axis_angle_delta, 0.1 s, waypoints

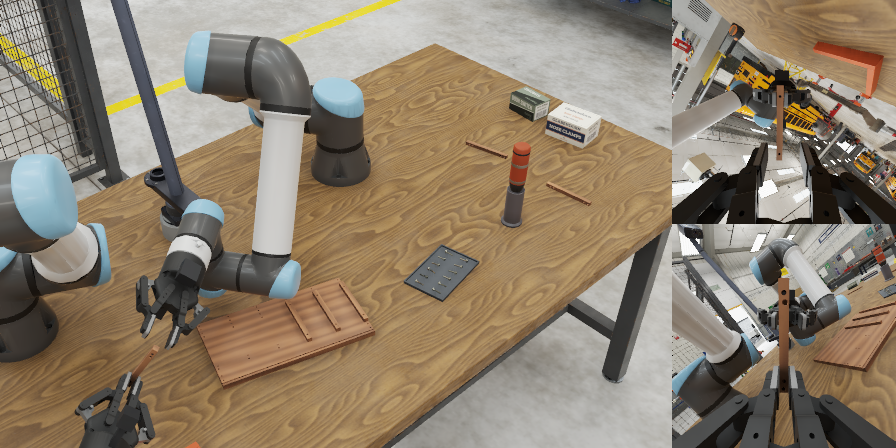R 454 -365 146, -68 73 5, 59 58 -56, 9. L 416 -274 188, 66 -75 -7, 58 57 -58, 36. Camera 1312 -626 1140, -60 49 -63, 65 76 -2

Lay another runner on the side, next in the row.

right position: -0.8 1.4 0.2; rotation: 0.08 0.79 -0.61 2.0; gripper: 0.0
left position: 0.0 0.1 0.0; rotation: 0.77 0.64 0.00 0.9; gripper: 3.0
